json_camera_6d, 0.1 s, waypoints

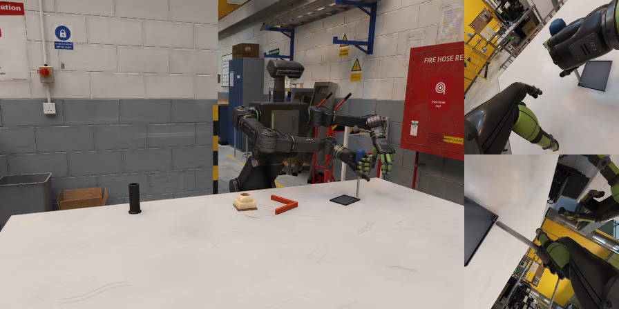R 532 77 1381, -3 48 -88, 99 10 2, 0, tips 65 96 79, 21 44 87, 5 39 82, -11 36 77, -29 44 74. L 658 64 1521, -1 98 20, -8 -20 98, 96, tips 15 11 123, 23 -104 125, 6 -104 125, -10 -40 66, -21 -40 60. Base. Camera 468, 1 -98 -19
{"right": {"position": [0.532, 0.077, 1.381], "rotation": [-0.102, 0.871, 0.481, 0.994, 0.104, 0.024], "gripper": 0.000, "thumb": [0.065, 0.096, 0.079], "index": [0.021, 0.044, 0.087], "middle": [0.005, 0.039, 0.082], "ring": [-0.011, 0.036, 0.077], "little": [-0.029, 0.044, 0.074]}, "left": {"position": [0.658, 0.064, 1.521], "rotation": [-0.997, 0.007, -0.082, -0.082, -0.197, 0.977], "gripper": 0.096, "thumb": [0.015, 0.011, 0.123], "index": [0.023, -0.104, 0.125], "middle": [0.006, -0.104, 0.125], "ring": [-0.010, -0.040, 0.066], "little": [-0.021, -0.040, 0.060]}, "base": [0.000, 0.000, 0.000]}

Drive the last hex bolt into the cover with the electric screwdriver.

{"right": {"position": [0.517, 0.084, 1.372], "rotation": [-0.012, 0.823, 0.568, 0.997, 0.054, -0.056], "gripper": 0.000, "thumb": [0.063, 0.096, 0.080], "index": [0.021, 0.043, 0.082], "middle": [0.005, 0.040, 0.076], "ring": [-0.012, 0.037, 0.071], "little": [-0.029, 0.044, 0.072]}, "left": {"position": [0.657, 0.064, 1.521], "rotation": [-0.997, 0.006, -0.072, -0.072, -0.194, 0.978], "gripper": 0.096, "thumb": [0.015, 0.011, 0.123], "index": [0.024, -0.104, 0.125], "middle": [0.006, -0.105, 0.125], "ring": [-0.010, -0.040, 0.066], "little": [-0.021, -0.040, 0.060]}, "base": [0.000, 0.001, 0.000]}
